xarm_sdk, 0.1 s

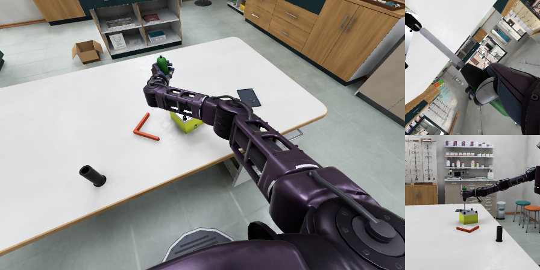R 735 -91 1009, 59 -80 -10, 79 60 -10, 0, tips 12 38 99, 17 36 103, 5 27 99, -10 38 102, -25 41 90. Base. Head -18 54. Camera 120 -24 1396, 56 -18 -81, -31 -95 0
arm.set_servo_cartesian([734.6, -91.2, 1009.2, -136.8, 82.0, 170.2])
arm.set_gripper_position(0)
arm.move_thumb(11.6, 37.6, 99.4)
arm.move_index(17.3, 36.3, 102.7)
arm.move_middle(4.8, 27.4, 99.0)
arm.move_ring(-10.1, 38.2, 102.2)
arm.move_little(-24.7, 40.7, 90.5)
base.move(0.0, 0.0, 0.0)
head.move(-18.1, 53.9)

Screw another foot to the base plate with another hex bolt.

arm.set_servo_cartesian([734.3, -91.9, 1005.3, -134.2, 82.1, 172.6])
arm.move_thumb(18.4, 61.4, 86.7)
arm.move_index(14.5, 9.1, 81.9)
arm.move_middle(5.4, 25.8, 97.5)
arm.move_ring(-10.1, 38.8, 102.2)
arm.move_little(-25.5, 37.7, 89.6)
